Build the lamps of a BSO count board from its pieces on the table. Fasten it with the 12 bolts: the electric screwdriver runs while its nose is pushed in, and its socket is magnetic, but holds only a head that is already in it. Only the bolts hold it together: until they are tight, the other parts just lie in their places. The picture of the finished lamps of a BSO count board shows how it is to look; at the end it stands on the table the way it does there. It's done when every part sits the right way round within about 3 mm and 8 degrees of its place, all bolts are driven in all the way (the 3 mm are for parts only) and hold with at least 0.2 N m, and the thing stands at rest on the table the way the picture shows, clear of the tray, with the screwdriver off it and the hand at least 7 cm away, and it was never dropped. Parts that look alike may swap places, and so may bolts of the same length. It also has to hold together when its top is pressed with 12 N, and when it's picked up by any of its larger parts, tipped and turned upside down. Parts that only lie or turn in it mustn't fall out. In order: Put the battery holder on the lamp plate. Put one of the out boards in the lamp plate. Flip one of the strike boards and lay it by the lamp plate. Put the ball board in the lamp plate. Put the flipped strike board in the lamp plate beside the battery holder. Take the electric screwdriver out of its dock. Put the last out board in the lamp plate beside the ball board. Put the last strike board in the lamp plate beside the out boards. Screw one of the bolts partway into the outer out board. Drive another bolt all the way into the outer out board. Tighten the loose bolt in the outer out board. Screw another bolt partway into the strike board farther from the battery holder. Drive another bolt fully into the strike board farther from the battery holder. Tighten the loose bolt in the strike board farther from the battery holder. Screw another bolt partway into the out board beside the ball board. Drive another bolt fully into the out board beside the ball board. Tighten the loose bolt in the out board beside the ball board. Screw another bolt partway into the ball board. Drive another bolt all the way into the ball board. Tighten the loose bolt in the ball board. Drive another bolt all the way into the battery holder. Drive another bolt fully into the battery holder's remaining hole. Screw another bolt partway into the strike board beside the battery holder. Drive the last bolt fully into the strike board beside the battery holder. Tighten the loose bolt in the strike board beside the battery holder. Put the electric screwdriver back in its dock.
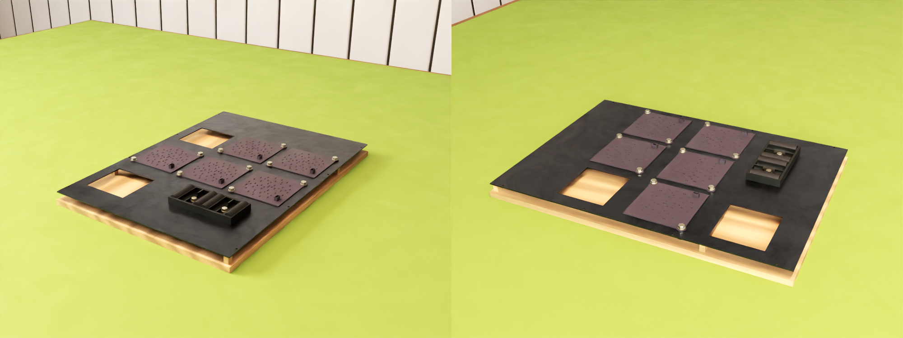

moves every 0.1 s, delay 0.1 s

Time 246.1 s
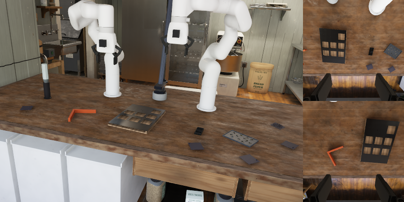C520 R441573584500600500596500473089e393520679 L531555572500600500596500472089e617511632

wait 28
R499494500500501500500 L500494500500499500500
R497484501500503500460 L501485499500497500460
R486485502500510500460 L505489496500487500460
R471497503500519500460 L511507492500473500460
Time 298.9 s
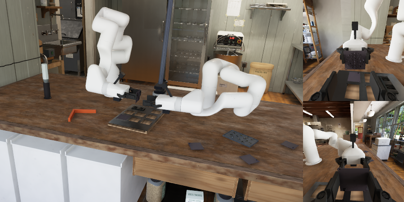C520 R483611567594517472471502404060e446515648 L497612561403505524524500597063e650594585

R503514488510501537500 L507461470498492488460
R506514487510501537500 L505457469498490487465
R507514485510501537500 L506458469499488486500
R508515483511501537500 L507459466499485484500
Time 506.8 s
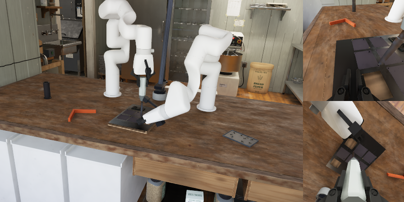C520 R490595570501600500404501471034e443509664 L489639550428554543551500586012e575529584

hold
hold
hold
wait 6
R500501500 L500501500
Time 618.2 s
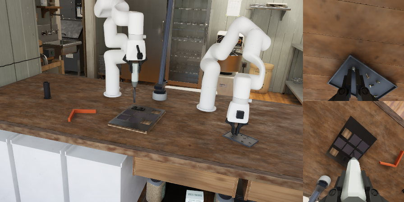C520 R479579581501600500404501471034e433508678 L612645541499600494599500485009e633519623

hold
hold
hold
hold
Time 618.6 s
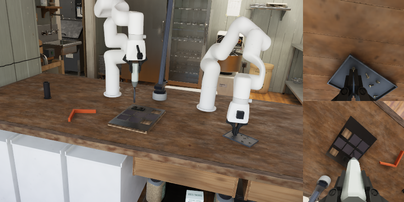C520 R479579581501600500404501471034e433508678 L612645541499600494599500485002e633519623

hold
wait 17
R502499501 L499499501
R509499505 L498490502500499500500
R517499509 L495479502501498500500
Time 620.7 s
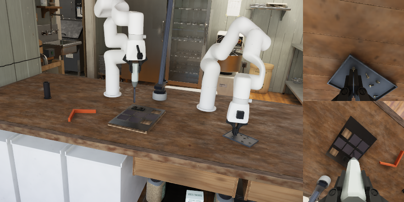C520 R479579581501600500404501471034e433508678 L612645542499600494599500485002e632519625

R524498513 L488470504504496500500
R526498514 L480467508508494500500
R524498513 L471465511511492499500
R518499509 L464466514513490500500
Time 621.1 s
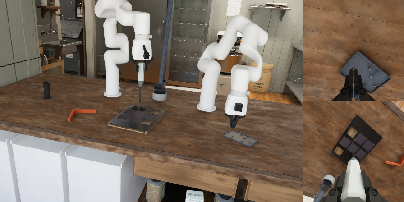C520 R490579587501600500404501471034e434508678 L606631544500600501600501492002e630517631

R511499506 L460468515514488500500
R507499504 L459472515515488501500
L458478515516488502500
L459482515516488502500
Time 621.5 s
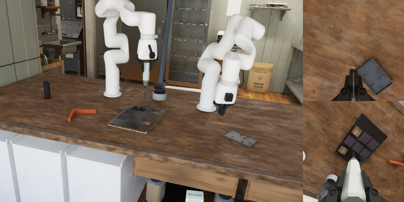C520 R494579589501600500404501471034e435508678 L589619551497598521600501510002e625515628

R500499500 L458488516516488503500
L460494515515488504500
L458497515515488504500
L459498515514488505500e482498482
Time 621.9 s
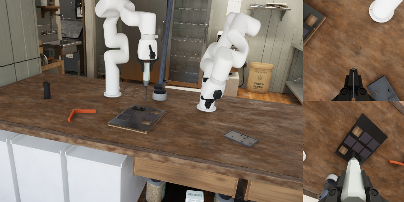C520 R494579589501600500404501471034e435508678 L571614558488591541596500527002e616512620

L458499515514487506500
L459500515514487506500
L458499515513488507500
L459499514512487508500
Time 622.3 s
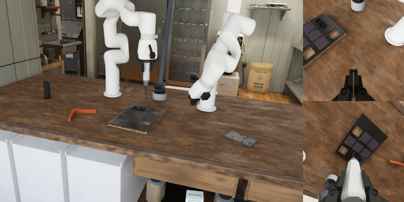C520 R494579589501600500404501471034e435508678 L553614564473579555590500545002e612513612

L458500514512487508500
L459502514512487508500e511510482
L458507515512487509500
L459512514511487510500
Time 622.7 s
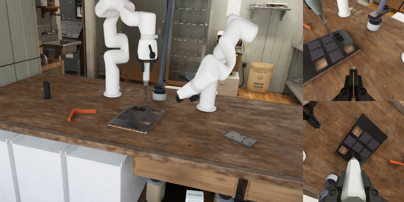C520 R494579589501600500404501471034e435508678 L535614571454564561580500561002e617517604

L459518515510487511500e513521471
L459522514509487511500
L459527515509487511500
L460530514508488510500
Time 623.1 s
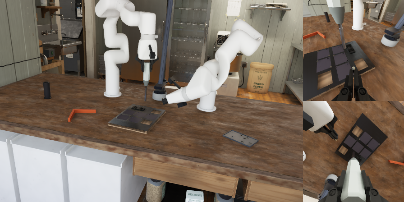C520 R494579589501600500404501471034e435508678 L516622577434545560567500574002e623530588

L465526514506490508500e505541464
L470521514505492506500
L475514513503494504500
L480508511501496502500
